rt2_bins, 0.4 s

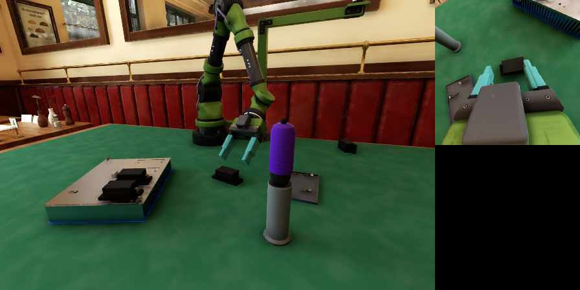R 307 222 64, 75 -17 -64, -27 -96 -6, 68. Camera 831 410 283, -86 -40 -31, -40 91 -4

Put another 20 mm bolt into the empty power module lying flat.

0 141 170 150 202 156 110 180
